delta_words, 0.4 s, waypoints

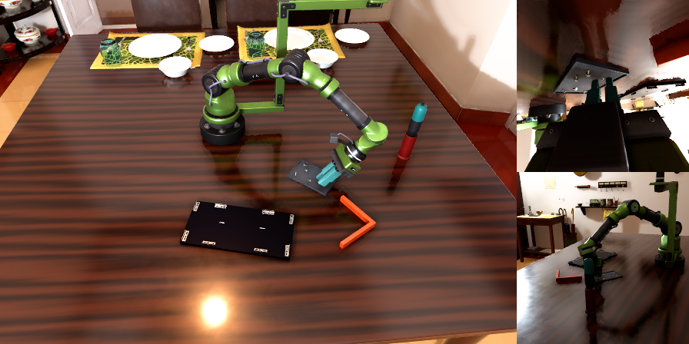R 204 840 819, -64 76 -10, 15 -1 -99, 13. Camera 865, 0 70 71, 100 0 0

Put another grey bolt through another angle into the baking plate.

R down 7 tipaway 0
